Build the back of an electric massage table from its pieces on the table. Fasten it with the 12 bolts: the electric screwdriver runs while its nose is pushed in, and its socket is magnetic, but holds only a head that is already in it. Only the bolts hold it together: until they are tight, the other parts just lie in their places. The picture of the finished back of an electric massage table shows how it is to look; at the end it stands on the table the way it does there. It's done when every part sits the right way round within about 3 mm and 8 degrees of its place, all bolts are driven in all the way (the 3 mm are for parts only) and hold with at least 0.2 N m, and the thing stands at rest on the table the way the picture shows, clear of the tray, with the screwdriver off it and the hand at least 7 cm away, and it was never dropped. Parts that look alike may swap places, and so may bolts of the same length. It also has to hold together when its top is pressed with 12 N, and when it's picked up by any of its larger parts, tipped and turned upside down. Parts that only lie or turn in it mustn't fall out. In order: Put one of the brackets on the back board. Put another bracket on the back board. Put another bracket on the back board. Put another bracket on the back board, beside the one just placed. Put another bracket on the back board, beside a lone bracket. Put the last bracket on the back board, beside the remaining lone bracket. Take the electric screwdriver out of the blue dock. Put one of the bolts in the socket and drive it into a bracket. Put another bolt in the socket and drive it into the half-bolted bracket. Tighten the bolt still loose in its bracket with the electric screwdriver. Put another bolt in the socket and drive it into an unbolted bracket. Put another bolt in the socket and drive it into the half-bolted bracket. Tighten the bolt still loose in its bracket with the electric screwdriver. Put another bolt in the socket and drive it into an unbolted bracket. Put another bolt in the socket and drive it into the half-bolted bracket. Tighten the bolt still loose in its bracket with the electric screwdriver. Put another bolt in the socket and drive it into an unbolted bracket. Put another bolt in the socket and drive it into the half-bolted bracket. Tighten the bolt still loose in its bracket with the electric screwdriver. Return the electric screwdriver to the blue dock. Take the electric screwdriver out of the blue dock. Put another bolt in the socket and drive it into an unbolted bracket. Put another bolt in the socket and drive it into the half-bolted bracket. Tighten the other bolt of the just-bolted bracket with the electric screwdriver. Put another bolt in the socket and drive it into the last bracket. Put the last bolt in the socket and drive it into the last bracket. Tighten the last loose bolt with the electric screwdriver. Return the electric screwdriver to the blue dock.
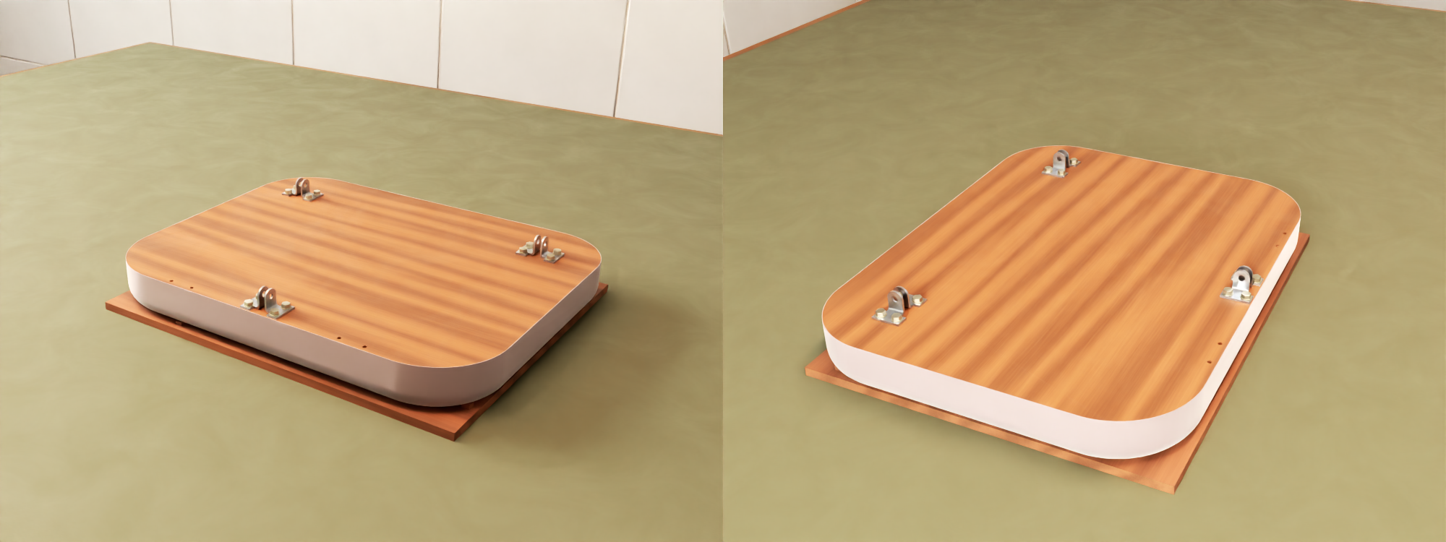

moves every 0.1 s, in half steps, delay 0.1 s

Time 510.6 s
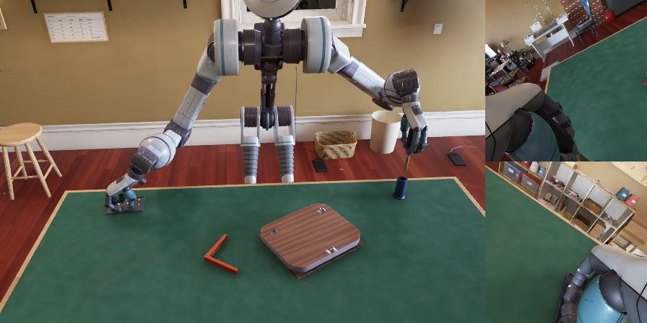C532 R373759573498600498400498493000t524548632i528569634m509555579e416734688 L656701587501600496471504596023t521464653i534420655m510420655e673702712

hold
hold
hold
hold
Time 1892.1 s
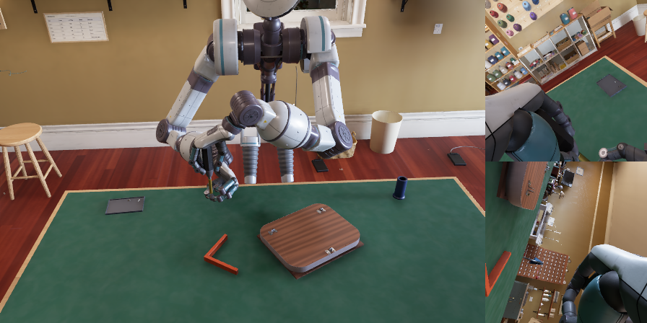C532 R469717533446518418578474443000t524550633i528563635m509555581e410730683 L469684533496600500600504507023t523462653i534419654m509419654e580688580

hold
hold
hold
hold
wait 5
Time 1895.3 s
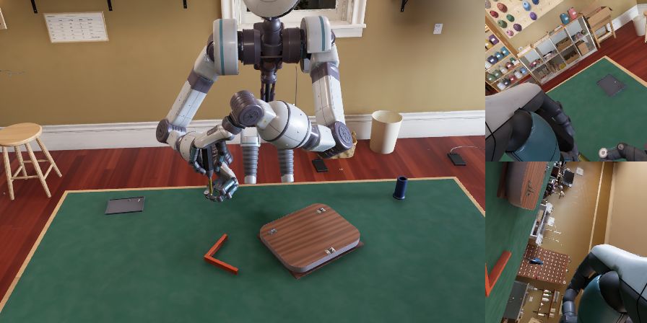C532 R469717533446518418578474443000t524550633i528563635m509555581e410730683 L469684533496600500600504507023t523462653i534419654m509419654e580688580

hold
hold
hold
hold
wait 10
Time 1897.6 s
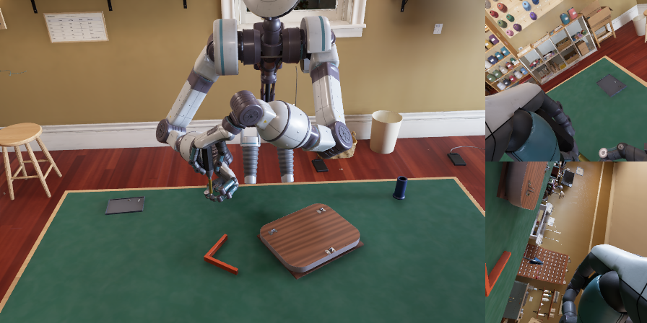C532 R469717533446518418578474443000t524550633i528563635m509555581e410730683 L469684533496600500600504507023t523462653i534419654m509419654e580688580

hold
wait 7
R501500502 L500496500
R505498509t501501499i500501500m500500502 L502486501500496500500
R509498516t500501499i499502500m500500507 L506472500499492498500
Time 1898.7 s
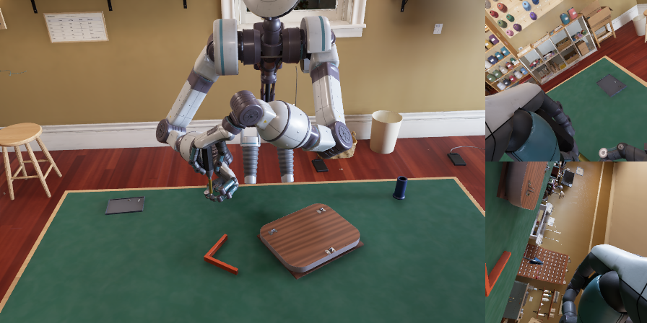C532 R469717533446518418578474443000t524550633i528563634m509555581e410730683 L469684533496600500600504508023t523462653i534419654m509419654e580687580

R507496525504508499500t500496500i499507501m500498510 L516452498499486496500e527458478
R503492532507516496500t500494500i499508501m500500508 L526436495499482496500e540442472
R491488536511528493500m500499504 L546428487499476496500e549442474
R477488537516542489500m500501502 L564434484499472496500e566438478
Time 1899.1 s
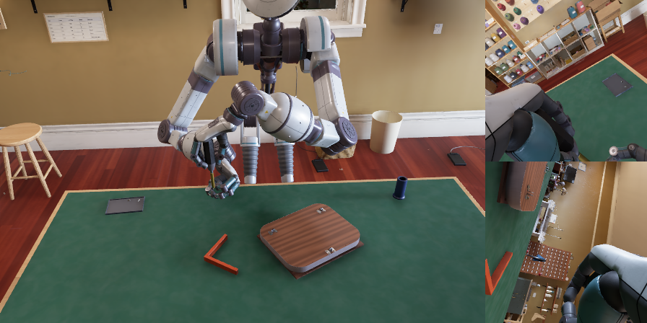C532 R469716539441522422574474437000t524546633i527571635m509554591e415733686 L473674532499600499598502518023t523462653i534419654m509419654e586678576

R460488534519554485500 L580452480499470496500e581450486
R450482530518560481500 L590470480499472498500
R446484529517562479500 L594500478499472498500
R445480527516564475500 L594520478499474498500
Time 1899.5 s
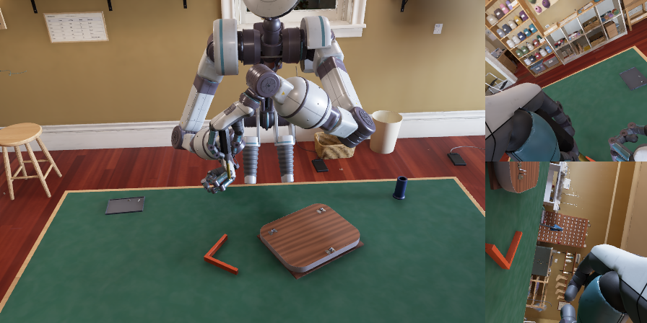C532 R460714547422538451544477413000t524544633i527573636m509555593e436743682 L490666528501600499593500538023t523462653i534419654m509419654e602673575

R443478528513566473500e620530432 L586542481499474498500
R441478528511566472500e574510415 L578558483498474501500
R440480529507566471500e555502414 L569570485498474501500e553556543
R437484528503566472500 L561578487498476501500
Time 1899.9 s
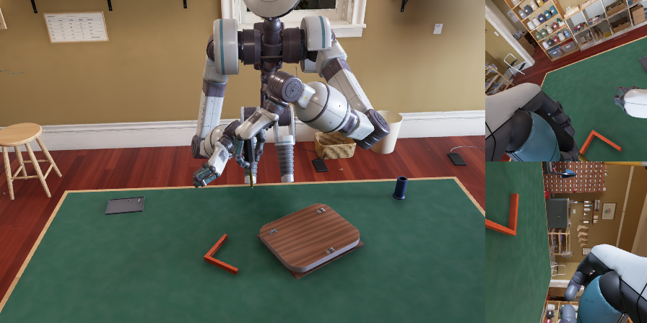C532 R449711553417554485504480402000t524544633i527573636m509555593e450746672 L505673525502600498585500553023t523462653i534419654m509419654e613678580

R439492527498564471500 L551588488500478500500i498513496
R440496529495564472500 L543592490499478502500
R438504531493564475500e573496447 L531600493499478504500
R436512532491564475500 L520602497499478504500
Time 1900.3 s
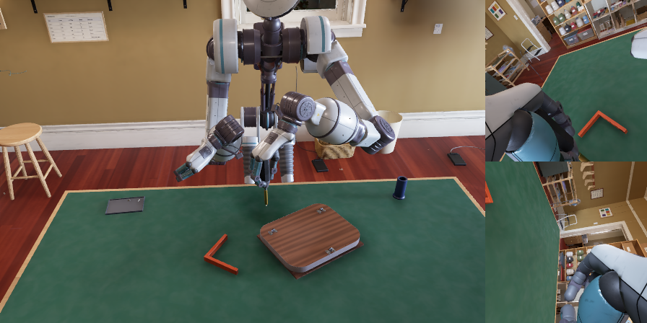C532 R437710560431570519459483411000t524544633i527573636m509555593e464746659 L516691522501600498575501566022t523462653i534419654m509419654e623690590

R434520531485564477500 L512590499499480502500
R432528533482564480500 L506576500499484502500
R431538536481564482500 L504554501499488502500
R431544537479564483500e517494485 L502538501501492502500
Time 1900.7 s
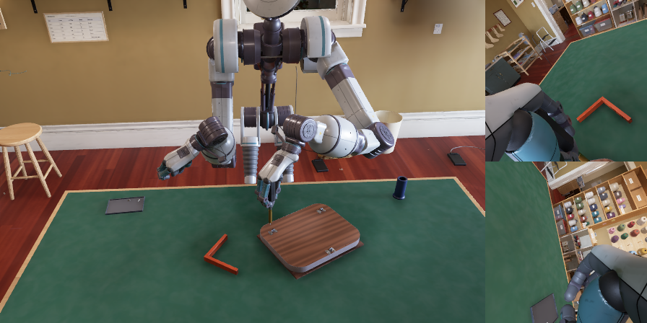C532 R424716569461584538418488444000t524544633i527573636m509555593e476745649 L520712521498600497564503577022t523462653i535419654m509419654e626702601

R435550536477562485500e500496494 L502516501
R435556536476562490500e498500501
R438562538475562492500e504502505
R442564537474562495500e510502506
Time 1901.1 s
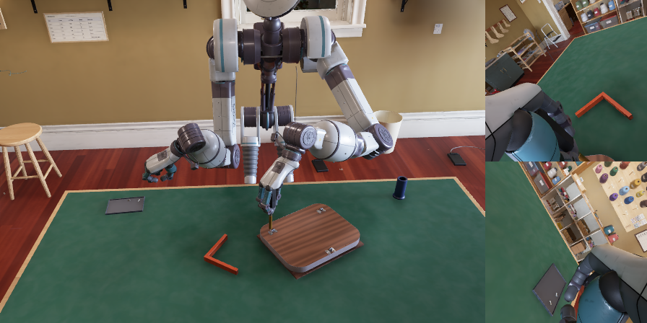C532 R412727576487593535401491486000t524544633i527573636m509555593e477744649 L520715522497600498562503578022t523462653i535419654m509419654e626703602

R444564538473562499500e512502507
R444564538472562504500e511504509
R446560538472562505500e507504511
R450556537475562507500e503502510
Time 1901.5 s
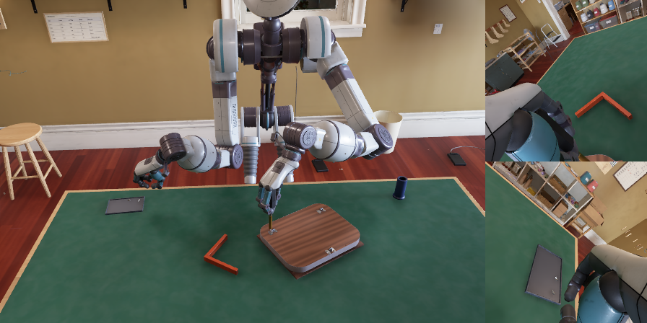C532 R401740583500598518405494531000t524544633i527573636m509555593e479745650 L520715522497600498562503578022t523462653i535419654m509419654e626703602

R459550532477556508500e503502510
R468544527482548511500e505502509
R480532518488534509500
R488520509491522507500e501500504
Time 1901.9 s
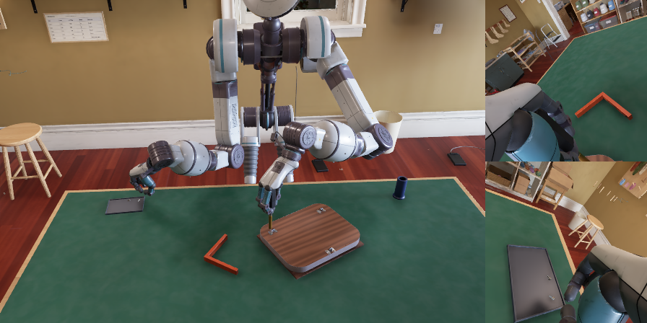C532 R393751589499600503424497565000t524544633i527573636m509555593e480745651 L520715522498600498562503578022t523462653i535419654m509419654e626703602

R493508504
hold
R498500501500500500500 L498498501
hold
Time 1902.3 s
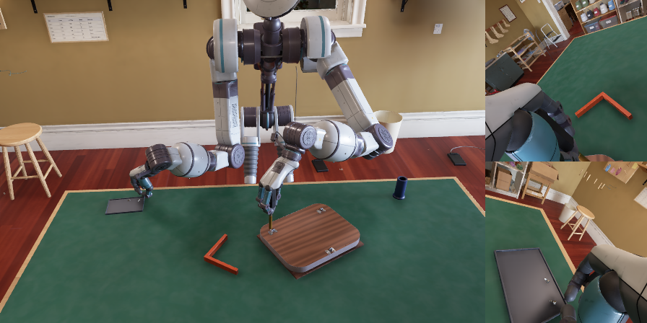C532 R392752589497600501428498569000t524544633i527573636m509555593e480745652 L520715522498600498562503578022t523462653i535419654m509419654e626703602

hold
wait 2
Lt502474491
hold
hold
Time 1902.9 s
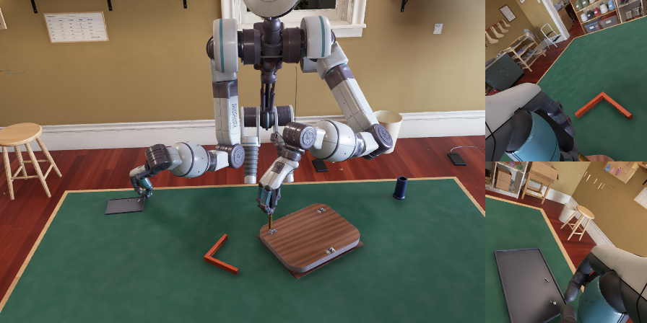C532 R392752589497600501428498570000t524544633i527573636m509555593e480745652 L520715522498600498562503578022t523462653i535419654m509419654e626703602

hold
hold
hold
hold
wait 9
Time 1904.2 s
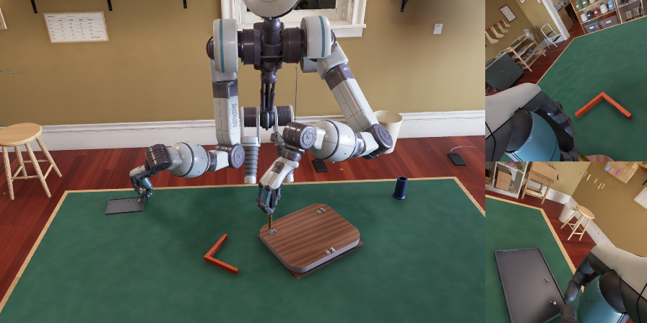C532 R392752589497600501428498570000t524544633i527573636m509555593e480745652 L520715522498600498562503578022t523462653i535419654m509419654e626703602

hold
hold
hold
hold
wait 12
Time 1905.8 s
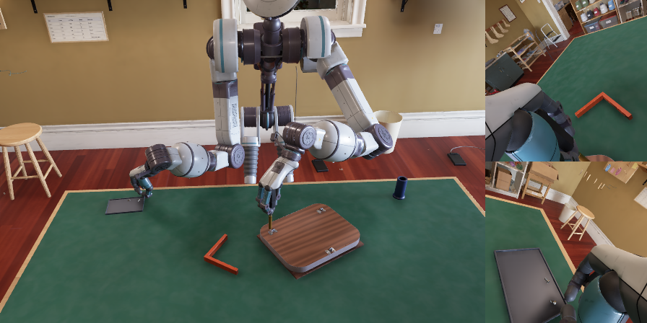C532 R392752589497600501428498570000t524544633i527573636m509555593e480745652 L520715522498600498562503578022t523462653i535419654m509419654e626703602

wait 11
Li497513496
hold
hold
hold
hold
hold
hold
hold
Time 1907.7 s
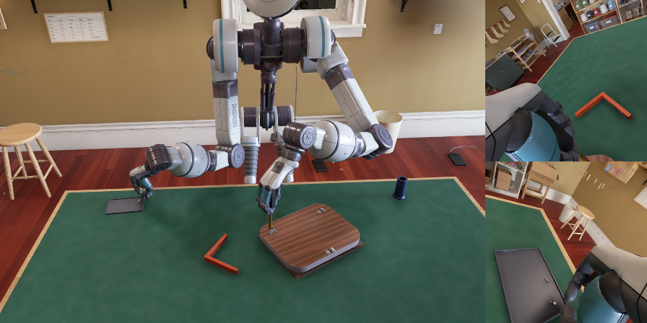C532 R392752589497600501428498570000t524544633i527573636m509555593e480745652 L520715522498600498562503578023t523462653i534419654m509419654e626703602

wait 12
Lt501474491
hold
hold
hold
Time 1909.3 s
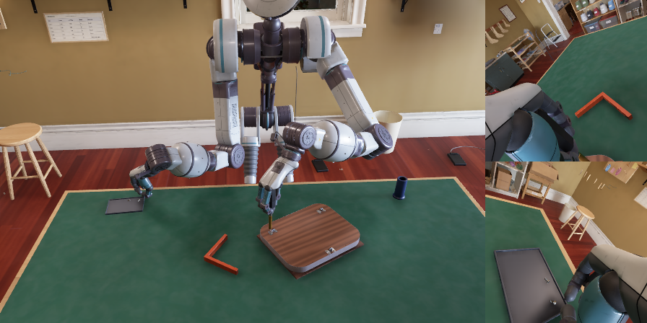C532 R392752589497600501428498570000t524544633i527573636m509555593e480745652 L520715522498600498562503578023t523462653i534419654m509419654e626703602

hold
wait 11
R500500500500502500500 L501498502
R498502499501506502500 L501500504
R493506498503510503500 L500504506
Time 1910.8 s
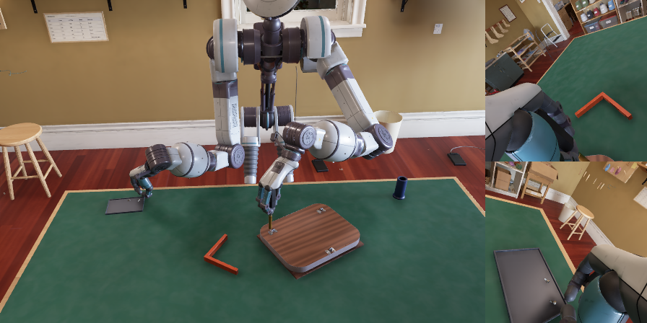C532 R392752589497600501429497570000t524544633i527573636m509555593e480745652 L520715522498600498562503578023t523462653i534419654m509419654e626703602

R489510497503514503500 L499508511
R484516496503516503500 L497510513
R484520496505518503500 L499512513498500501500
R488522495505518503500 L499512511
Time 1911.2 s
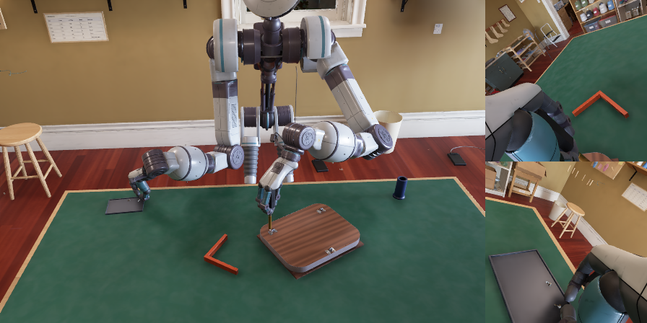C532 R389756589495600504438494578000t524544633i527573636m509555593e479744647 L520718524498600497562504578023t523462653i534419654m509419654e627705604

R493520498503514503500 L500510506
R498516499502508501500 L499508502
R500510500
R500504500t500503501i500497500
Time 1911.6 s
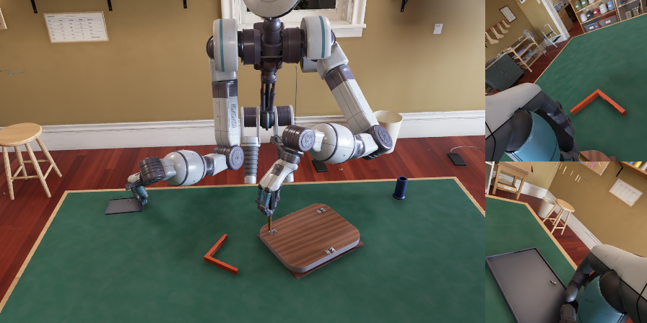C532 R388759588494600506443491582000t524544633i527573636m509555593e479743645 L520720525497600497562504578023t523462653i534419654m509419654e627706605

Rt500505501i501495500 L501498502
Ri501495500
Rt499504500i500495500 L500498500
Rt500500499i500499499
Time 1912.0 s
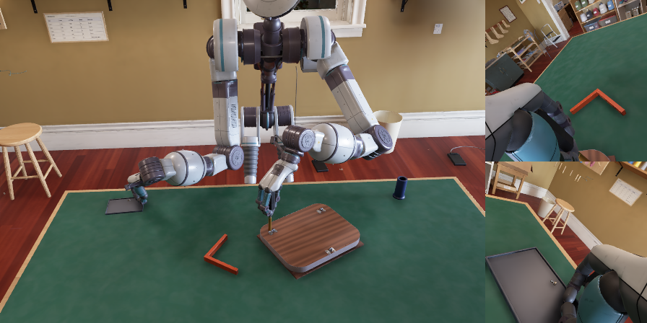C532 R388759588494600506443492582000t525548634i528569636m509555593e479743645 L520720525497600497562504578023t523462653i534419654m509419654e627706606

Rt500502498i500497498m500500498
Rm500499496
R500504500t501503498i501496498
Rt501504499m500500496
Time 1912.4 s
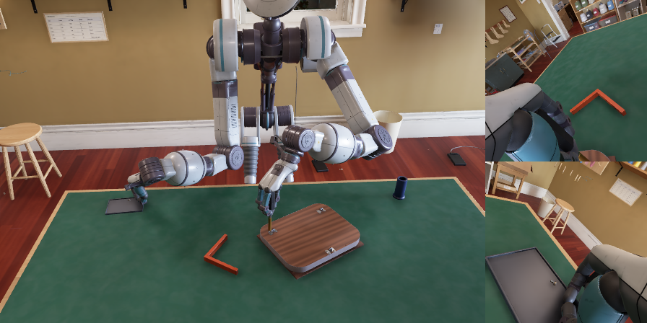C532 R388759588494600506443492582000t524548633i527568636m509554589e479743645 L520720525497600497562504578023t523462653i534419654m509419654e627706605

Rt501504498i501495497m500500496
Rm500500496
Rm500500496
Ri501495498m500500496
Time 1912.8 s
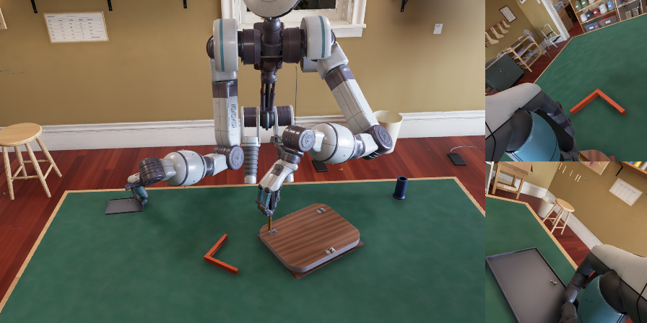C532 R388759588494600506443492582000t524548633i527568635m509554584e479743645 L520720525497600497562504578023t523462653i534419654m509419654e627706605

Rm500500496
R500504500501500502500m500500496
Rm500501497
hold
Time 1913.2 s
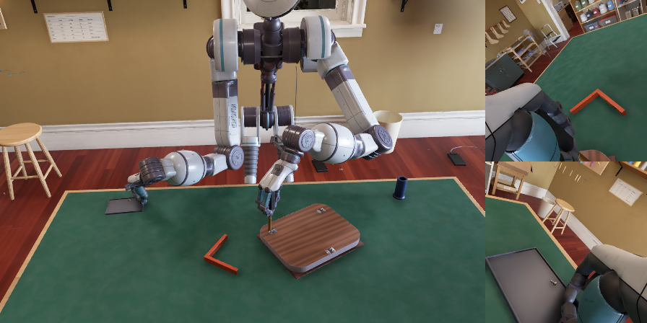C532 R388759588493600506443491582000t524548633i528568636m509554580e479743645 L520720525497600497562504578023t523462653i534419654m509419654e627706605

Rm500501499e576474444 Le462542521
hold
hold
hold
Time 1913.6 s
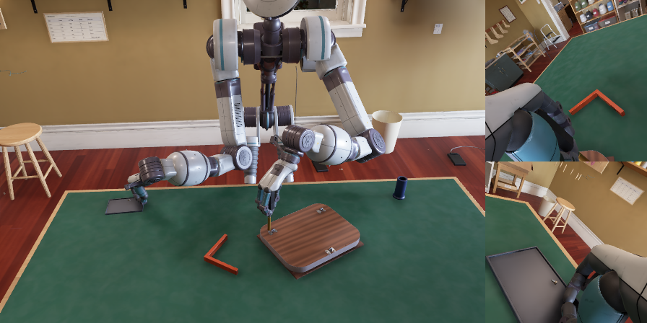C532 R388759588494600506443492582000t524548633i528568636m509555579e488739637 L520720525497600497562504578022t523462653i534419654m509419654e623711608

hold
hold
hold
hold
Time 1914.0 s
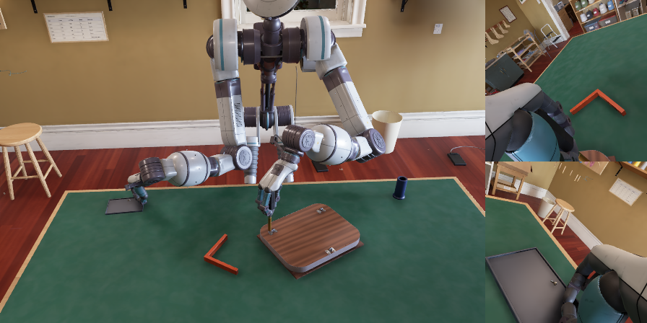C532 R388759588493600506444492582000t524547633i528568636m509555579e488739638 L520720525497600497562504578022t523462653i534419654m509419654e623711608

hold
hold
hold
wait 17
Rt502504499
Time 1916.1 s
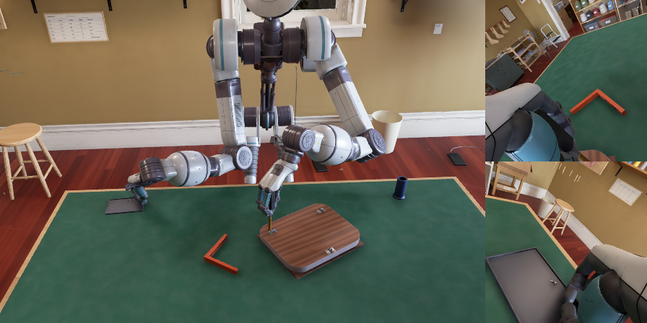C532 R388759588493600506444491582000t524547633i528568636m509555579e488739638 L520720525497600497562504578022t523462653i534419654m509419654e623711608

hold
hold
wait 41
R501502502i500495497
R501498502
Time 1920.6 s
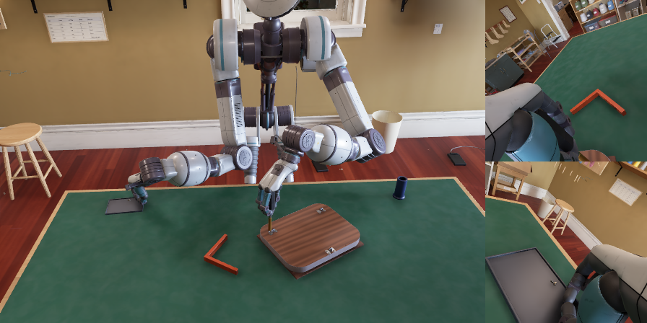C532 R388759588493600506443491582000t525547633i528568636m509555579e488740638 L520720525497600497562504578022t523462653i534419654m509419654e623711608

R500492500500498500500
R499482498500490500500t501505498 L500500500
R503476497500482500500i501496497
R507478494500470500500 L501500502
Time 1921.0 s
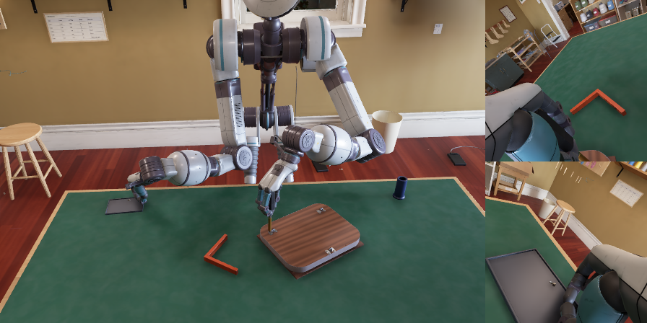C532 R388756588493600506440491579000t525547633i527568636m509555579e488740639 L520720525497600497562504578022t523462653i534419654m509419654e623712608

R509482489499462498500
R509488489499460498500 L499500502
R511490487498460501500 L498500501
R513492488498460501500 L500502500
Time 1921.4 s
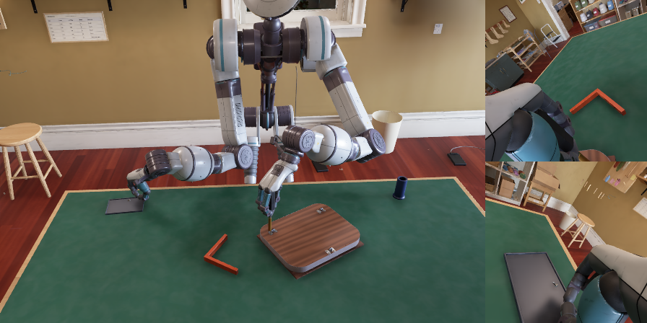C532 R389753586493600504424492564000t525548633i527568635m509555579e489742644 L520720525497600497562504578022t523462653i534419654m509419654e623712608

R513492486498460499500t500504498
R513494486499460498500 L500500500
R512496484500458500500
R512498484498460501500 L498500501
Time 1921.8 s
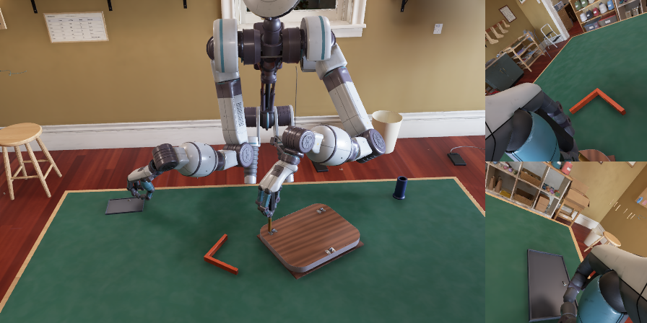C532 R392752583493600502409493540000t525548633i527568635m509555579e490744652 L520721525497600497562504578022t523462653i534419654m509419654e623712608

R511498487498460499500 L500500500
R511498487498460499500
R513500486498458499500 L500500500
R512500484498460499500
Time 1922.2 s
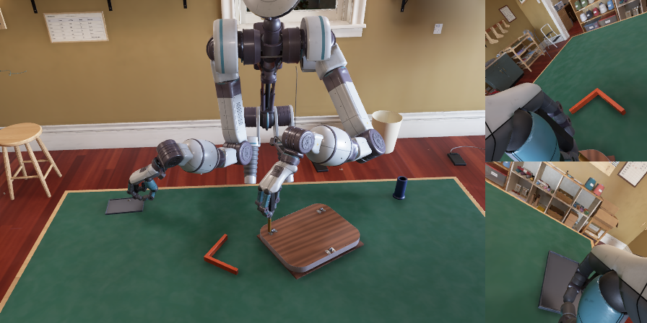C532 R395751579493600499401493509000t525548633i527568635m509555579e488747663 L519721525497600497562504578022t523462653i534419654m509419654e623712609

R510500485499460498500
R510498485499460498500
R512500484498460499500
R511500487498460499500
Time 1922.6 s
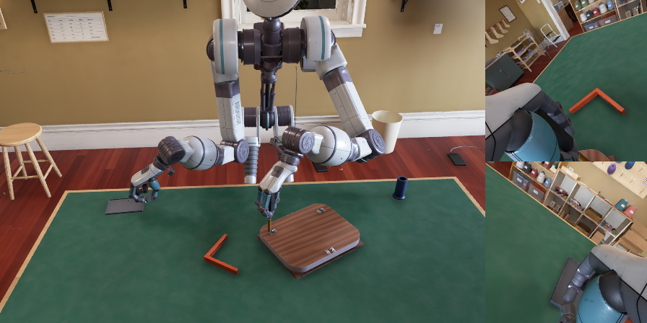C532 R397751576494600498402494483000t525548633i527568635m509555579e485748668 L519722525497600497562504578022t523462653i534419654m509419654e622712609

R511500487499458498500
R510502485499458498500
R510502483499460498500
R510502485499460496500
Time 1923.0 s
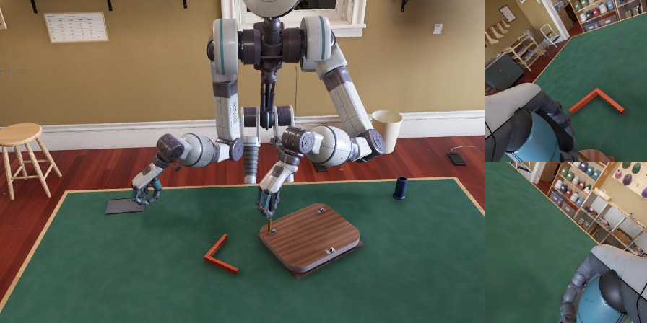C532 R400751572495600496412494452000t525548633i527568635m509555579e476749678 L519721525497600497562504578022t523462653i534419654m509419654e622712609

R510502485499460496500
R510502485499460498500
R510504485498460499500
R510504485499460498500
